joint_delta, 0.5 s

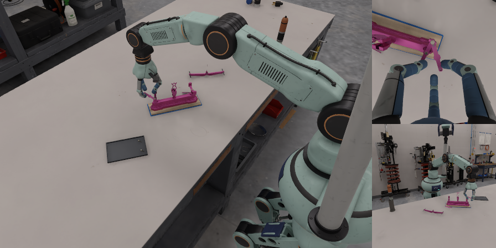R joints -3 60 45 0 67 -39, 663 33 86, 0 1 -100, 75 66 0, 32, tips 0 -24 147, 21 12 147, -20 12 146. Torso joints 253. Base. Camera -14 649 836, 42 -54 -73, -79 -61 -1

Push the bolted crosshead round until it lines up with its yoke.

R501500500500500499497t500500500i496497498m499500500 B500500500
